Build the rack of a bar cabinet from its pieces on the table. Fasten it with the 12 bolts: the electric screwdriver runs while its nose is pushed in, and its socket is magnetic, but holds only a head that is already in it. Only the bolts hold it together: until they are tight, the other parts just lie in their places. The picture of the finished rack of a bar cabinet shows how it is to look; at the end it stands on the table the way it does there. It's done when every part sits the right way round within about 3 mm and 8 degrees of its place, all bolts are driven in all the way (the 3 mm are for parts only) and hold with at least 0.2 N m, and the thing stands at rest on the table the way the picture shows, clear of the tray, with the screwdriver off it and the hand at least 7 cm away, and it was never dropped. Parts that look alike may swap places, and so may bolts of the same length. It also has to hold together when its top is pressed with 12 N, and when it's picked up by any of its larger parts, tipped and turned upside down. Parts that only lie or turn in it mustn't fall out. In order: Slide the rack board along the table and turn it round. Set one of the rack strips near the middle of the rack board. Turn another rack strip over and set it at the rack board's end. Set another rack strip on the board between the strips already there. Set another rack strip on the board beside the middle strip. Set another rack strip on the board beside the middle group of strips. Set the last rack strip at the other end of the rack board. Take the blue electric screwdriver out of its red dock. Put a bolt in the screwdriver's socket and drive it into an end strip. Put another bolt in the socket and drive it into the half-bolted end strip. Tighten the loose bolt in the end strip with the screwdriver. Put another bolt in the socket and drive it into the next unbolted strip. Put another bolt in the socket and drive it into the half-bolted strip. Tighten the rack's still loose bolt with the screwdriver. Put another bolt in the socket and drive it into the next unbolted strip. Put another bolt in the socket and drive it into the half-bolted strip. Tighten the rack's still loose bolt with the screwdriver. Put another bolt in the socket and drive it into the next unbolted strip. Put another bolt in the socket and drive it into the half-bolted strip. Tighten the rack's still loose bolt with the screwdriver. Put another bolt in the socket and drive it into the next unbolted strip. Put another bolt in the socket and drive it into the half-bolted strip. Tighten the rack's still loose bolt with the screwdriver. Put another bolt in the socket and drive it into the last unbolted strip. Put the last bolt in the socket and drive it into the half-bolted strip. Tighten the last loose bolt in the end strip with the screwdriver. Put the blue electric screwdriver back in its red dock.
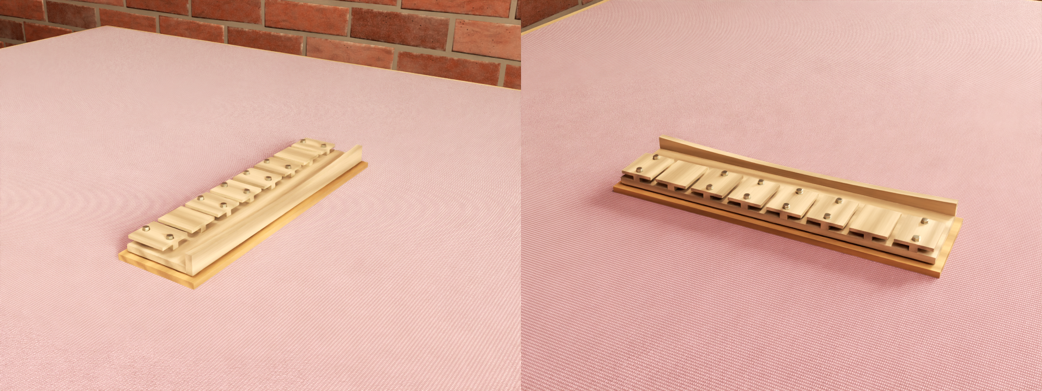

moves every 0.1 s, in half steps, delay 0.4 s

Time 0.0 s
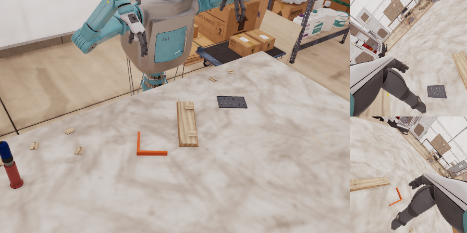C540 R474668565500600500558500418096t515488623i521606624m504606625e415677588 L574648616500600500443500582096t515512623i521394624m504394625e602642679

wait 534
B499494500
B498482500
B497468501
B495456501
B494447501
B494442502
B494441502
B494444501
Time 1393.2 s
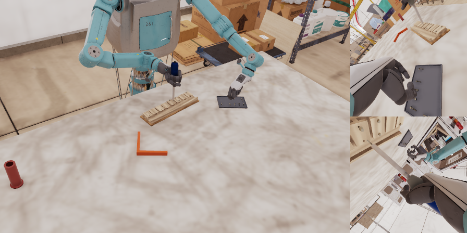C540 R519719575526504404596501527000t537563603i519534573m506533572e420693585 L594753598500600500567500574005t518468606i518439608m507456574e578691673

hold
R501500498m500511485
R502500492
R502500488
R502502492
R501502498
R500502500
hold
R500502500
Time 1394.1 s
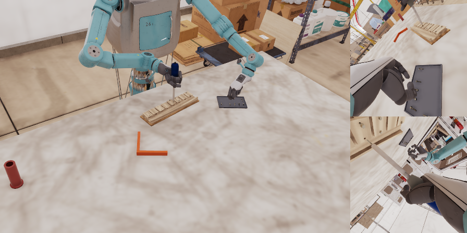C540 R519719573526504404596501526000t537563603i519534573m506533572e420693585 L594753598500600500567500574005t518468606i518439608m507456574e578691673

R499504502
hold
R500502500
hold
R500502500
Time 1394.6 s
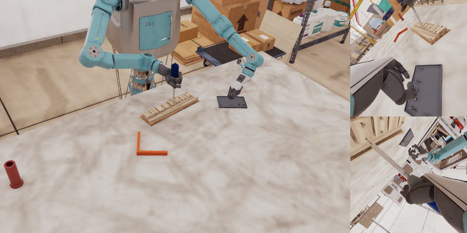C540 R519720573526504404596501527000t537563603i519534573m506533572e420693585 L594753598500600500567500574005t518468606i518439608m507456574e578691673

hold
R500502500
hold
hold
hold
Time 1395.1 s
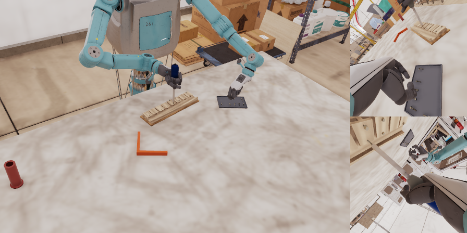C540 R519721573526504404596501527000t537563603i519534573m506533572e420693585 L594753598500600500567500574005t518468606i518439608m507456574e578691673

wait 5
Rm499511485
hold
hold
Ri503512483m500511485
hold
hold
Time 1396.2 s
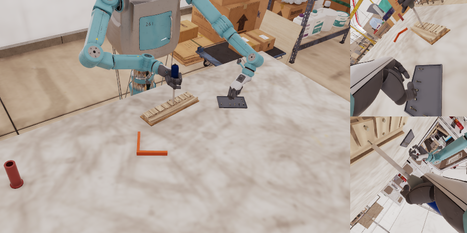C540 R519721573526504404596501527000t537563603i519534573m505533572e420694585 L594753598500600500567500574005t518468606i518439608m507456574e578691673

hold
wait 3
Rm501511485
hold
hold
hold
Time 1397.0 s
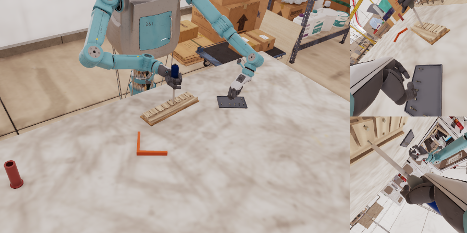C540 R519721573526504404596501527000t537563603i520534573m505533572e420694585 L594753598500600500567500574005t518468606i518439608m507456574e578691673

hold
Rm500511485
hold
hold
hold
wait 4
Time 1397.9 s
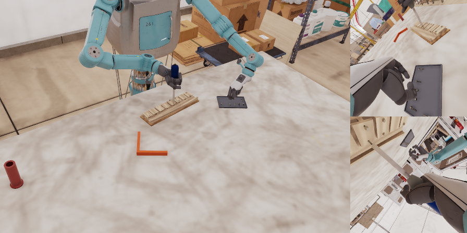C540 R519721573526504404596501527000t537563603i520534573m506533572e420694585 L594753598500600500567500574005t518468606i518439608m507456574e578691673

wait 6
Rm499511485
hold
hold
Ri502513482m500511485
hold
hold
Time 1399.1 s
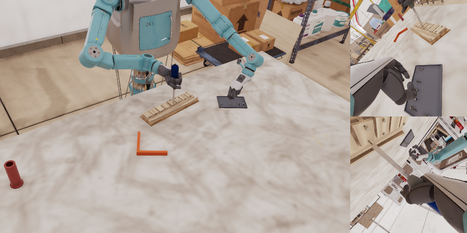C540 R519721573526504404596501527000t537563603i520534573m505533572e420694585 L594753598500600500567500574005t518468606i518439608m507456574e578691673

hold
hold
hold
hold
hold
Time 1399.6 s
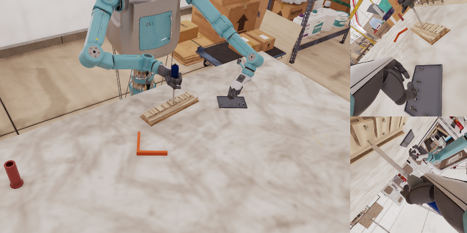C540 R519721573526504404596501527000t537563603i519534573m505533572e420694585 L594753598500600500567500574005t518468606i518439608m507456574e578691673

hold
Rm501511485
hold
hold
hold
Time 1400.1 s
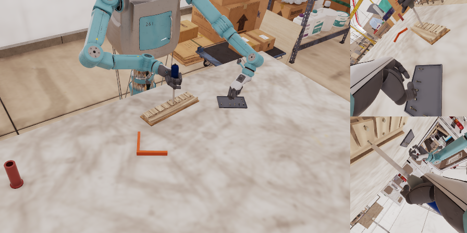C540 R519721573526504404596501527000t537563603i519534573m505533572e420694585 L594753598500600500567500574005t518468606i518439608m507456574e578691673

hold
hold
Ri503513483
hold
hold
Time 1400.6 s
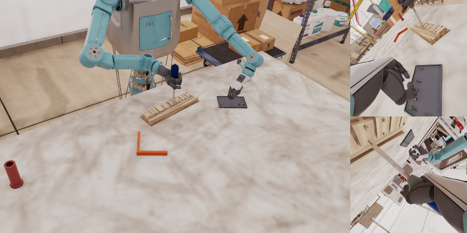C540 R519721573526504404596501527000t537563603i519534573m506533572e420694585 L594753598500600500567500574005t518468606i518439608m507456574e578691673

hold
Rm500511485
hold
hold
hold
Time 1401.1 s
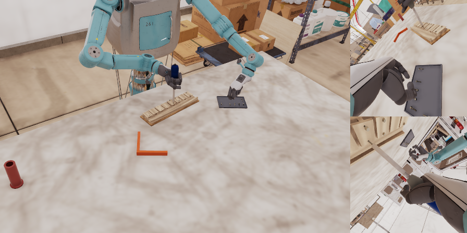C540 R519721573526504404596501527000t537563603i520534573m506533572e420694585 L594753598500600500567500574005t518468606i518439608m507456574e578691673

hold
Ri502513483
hold
hold
hold
Rm499511486
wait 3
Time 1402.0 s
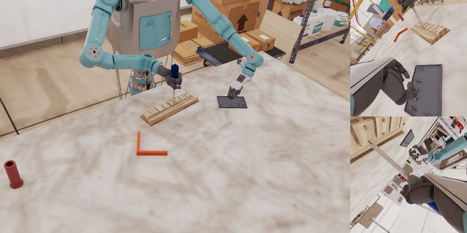C540 R519721573526504404596501527000t537563603i519534573m506533572e420694585 L594753598500600500567500574005t518468606i518439608m507456574e578691673

Rm500511485
hold
hold
Rm501511485
hold
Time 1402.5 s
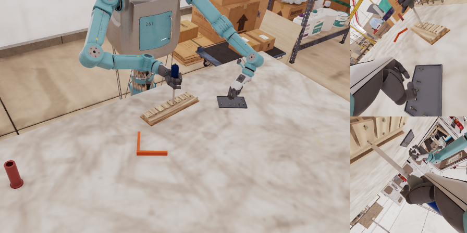C540 R519721573526504404596501527000t537563603i519534573m505533572e420694585 L594753598500600500567500574005t518468606i518439608m507456574e578691673

hold
hold
hold
hold
hold
hold
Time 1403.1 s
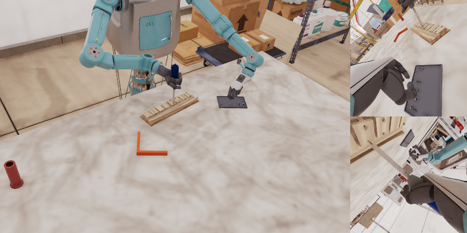C540 R519721573526504404596501527000t537563603i519534573m506533572e420694585 L594753598500600500567500574005t518468606i518439608m507456574e578691673

Rm500511485
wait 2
R500500500
R500502500
R500504500
R500504500
R501502503i503513483
hold
R500500500
R498502499
hold
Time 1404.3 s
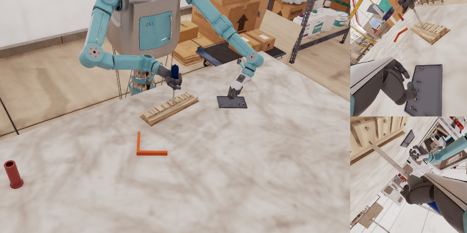C540 R519722573526504404596501527000t537563603i519534573m506533572e420694585 L594753598500600500567500574005t518468606i518439608m507456574e578691673

R499502502
R500502500
R500504500
R500506500
hold
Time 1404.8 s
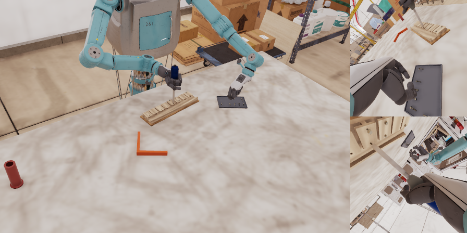C540 R519723573527504404596501527000t537563603i520534573m506533572e420694586 L594753598500600500567500574005t518468606i518439608m507456574e578691673

R500506500
R500508500
hold
R499508502
hold
R499508502
hold
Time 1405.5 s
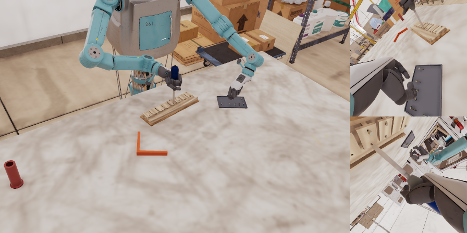C540 R519723573527505404596501527000t537563603i520534573m505533572e421695586 L594753598500600500567500574005t518468606i518439608m507456574e578691673

hold
hold
hold
hold
hold
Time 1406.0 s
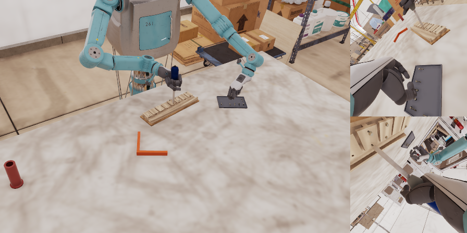C540 R519724573527505404596501527000t537563603i520534573m505533572e421695586 L594753598500600500567500574005t518468606i518439608m507456574e578691673

Rm500511484
hold
hold
R500504500
R500500500
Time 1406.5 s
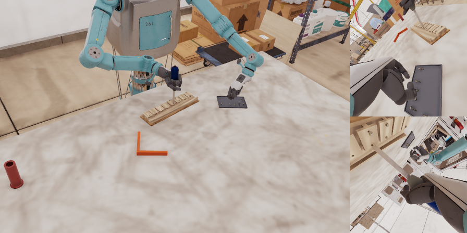C540 R519724573527505404596501527000t537563603i520534573m505533572e421695586 L594753598500600500567500574005t518468606i518439608m507456574e578691673

R500498500
hold
hold
Rm500511485
hold
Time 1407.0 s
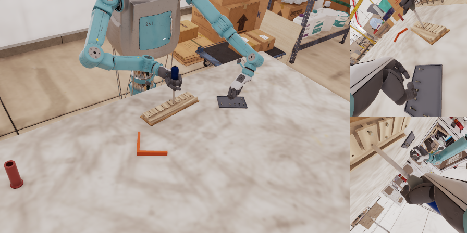C540 R519723573527505404596501527000t537563603i520534573m505533572e421695586 L594753598500600500567500574005t518468606i518439608m507456574e578691673

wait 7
R500504500m501511485
R500506500
Ri502513483
hold
R499504502
R499506502m500511485
hold
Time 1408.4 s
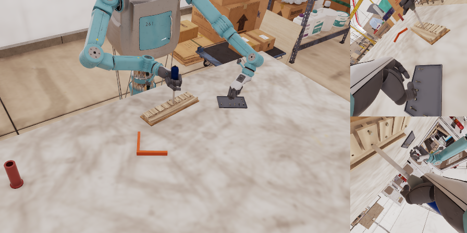C540 R519724573526505404596501527000t537563603i520534573m506533572e421695586 L594753598500600500567500574005t518468606i518439608m507456574e578691673

hold
R500506500
hold
hold
hold
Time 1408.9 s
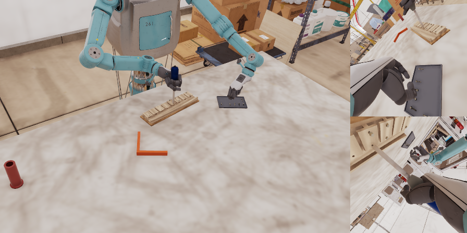C540 R519724573526505404596501527000t537563603i519534573m505533572e421695586 L594753598500600500567500574005t518468606i518439608m507456574e578691673

R498506499
hold
hold
R499506502
hold
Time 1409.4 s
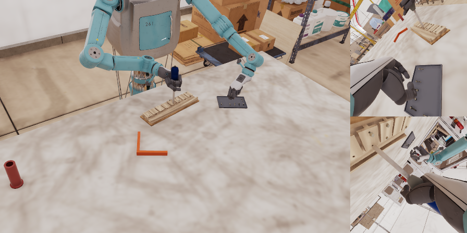C540 R519724573527505404596501527000t537563603i519534573m505533572e421695586 L594753598500600500567500574005t518468606i518439608m507456574e578691673

hold
R500508500
hold
hold
hold
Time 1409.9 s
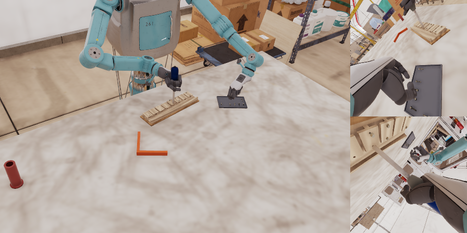C540 R519724573526505404596501527000t537563603i519534573m505533572e420695586 L594753598500600500567500574005t518468606i518439608m507456574e578691673

R498508499
Ri503512482
hold
hold
hold
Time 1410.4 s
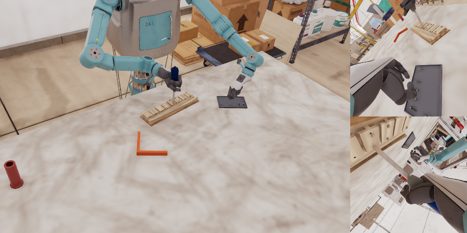C540 R519725573526506404596501527000t537563603i519534573m505533572e421695586 L594753598500600500567500574005t518468606i518439608m507456574e578691673

R499506502
hold
hold
hold
hold
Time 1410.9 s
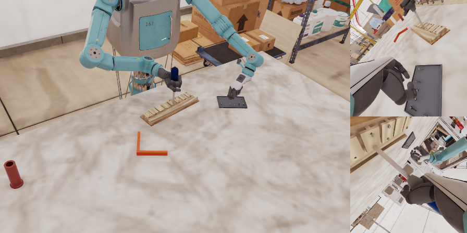C540 R519725573527506404596501527000t537563603i519534573m505533572e420695586 L594753598500600500567500574005t518468606i518439608m507456574e578691673

hold
hold
hold
hold
hold
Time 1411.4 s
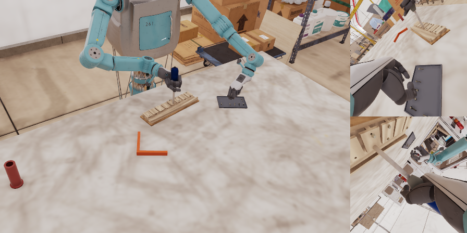C540 R519725573527505404596501527000t537563603i519534573m505533572e421695586 L594753598500600500567500574005t518468606i518439608m507456574e578691673

hold
Ri503513483
hold
hold
hold
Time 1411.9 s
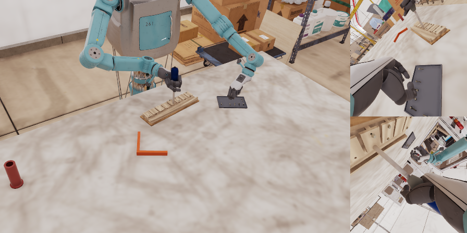C540 R519725573527505404596501527000t537563603i519534573m505533572e420695586 L594753598500600500567500574005t518468606i518439608m507456574e578691673

hold
hold
hold
hold
hold
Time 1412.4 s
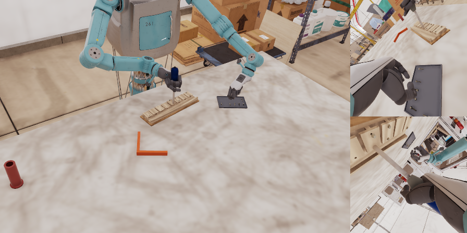C540 R519725573526505404596501527000t537563603i520534573m505533572e421695586 L594753598500600500567500574005t518468606i518439608m507456574e578691673

hold
hold
R499504502
R499502502
R502500501498500503500
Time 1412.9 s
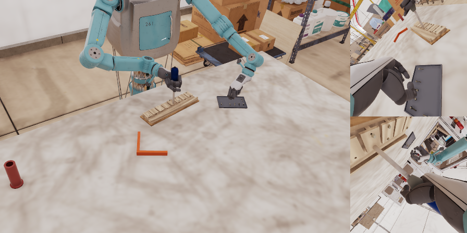C540 R519725573526505404596501527000t537563603i520534573m505533572e421695586 L594753598500600500567500574005t518468606i518439608m507456574e578691673

R505498503497500505500
R510496503495500509500
R515498506495500513500e523492492
R521500507494500519500
R526502507494500524500
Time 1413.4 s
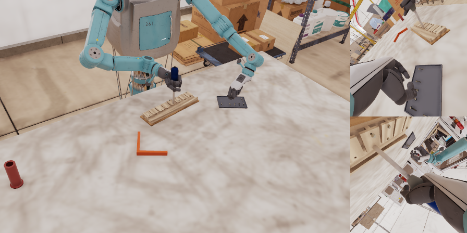C540 R519725573526505404596502527000t537563603i520534573m505533572e421695586 L594753598500600500567500574005t518468606i518439608m507456574e578691673

R530504508494500527500
R534506509493498528500i502512482
R535506508492498530500
R532508509492500530500
R530510508492500527500
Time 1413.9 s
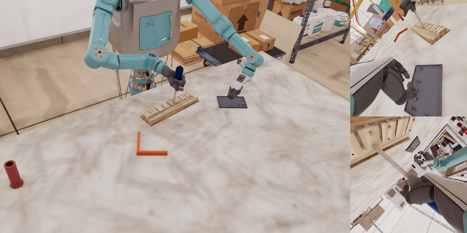C540 R524724575526505403595516526000t537563603i520534573m506533572e427694585 L594753598500600500567500574005t518468606i518439608m507456574e578691673

R526508507494500524500
R519504506496500520500
R510498503498500512500
R503492499
R492486498501498494500e490490494
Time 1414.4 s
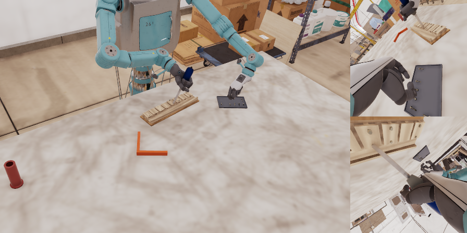C540 R532726577525504403588542524000t537563603i519534573m506533572e440692584 L594753598500600500567500574005t518468606i518439608m507456574e578691673

R484482496504498484500
R474482493508500477500
R470486492510500474500
R465486492509500468500
R462488490509500466500
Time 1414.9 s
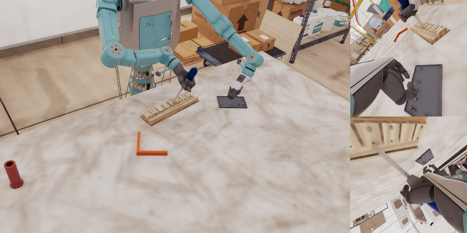C540 R534726577524504403584549523000t537563603i519534573m506533572e444691584 L594753598500600500567500574005t518468606i518439608m507456574e578690673

R462490490509500468500
R464492491509500471500e451504505
R466494499507500474500
R466494511506500481500
R468494517505500487500
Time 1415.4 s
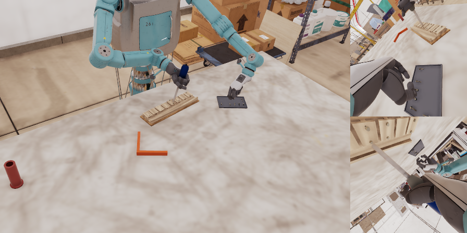C540 R526722575525504403594524526000t537563603i519534573m506533572e430692584 L594753598500600500567500574005t518468606i518439608m507456574e578690673

R473496519502500492500i502513483
R481500517
R490502510
R495502504
hold
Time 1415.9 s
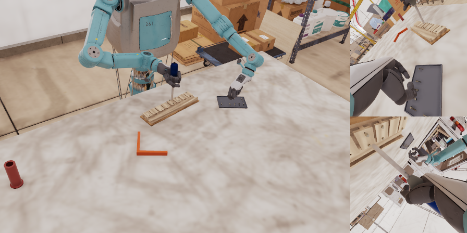C540 R517720576527505404596503527000t537563603i519534573m506533572e419694586 L594753598500600500567500574005t518468606i518439608m507456574e578690673

R500502500
R500500500
hold
hold
hold
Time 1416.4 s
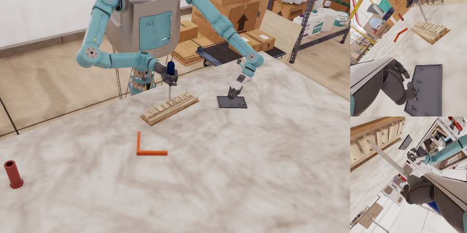C540 R514721579527504404596501527000t537563603i519534573m506533572e417695587 L594753598500600500567500574005t518468606i518439608m507456574e578690673

hold
hold
hold
hold
Ri503513483
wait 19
Rm499511485
hold
hold
hold
Rm500511485
hold
hold
hold
hold
Rm501511485
hold
hold
hold
hold
hold
hold
Ri502512483
hold
hold
Rm500511485
hold
hold
hold
hold
hold
hold
hold
Rm499511484
hold
hold
hold
Rm500511485
hold
hold
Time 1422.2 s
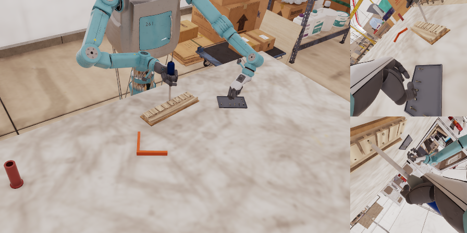C540 R514721579527504404596501527000t537563603i519534573m505533572e417695587 L594753598500600500567500574005t518468606i518439608m507456574e578690673

hold
Rm501511485
hold
hold
hold
hold
hold
hold
Rm500511485
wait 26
Ri503512483
hold
hold
hold
hold
hold
hold
hold
hold
hold
hold
hold
Rm499511486
hold
hold
hold
Rm500511485
hold
hold
hold
hold
Ri502512482
hold
Rm501511485
hold
hold
hold
hold
hold
Rm500511485
hold
hold
hold
hold
hold
Ri502513483
hold
R500500500
R502502501
R501504503
R499504502
R500504500
R500504500
R500504500
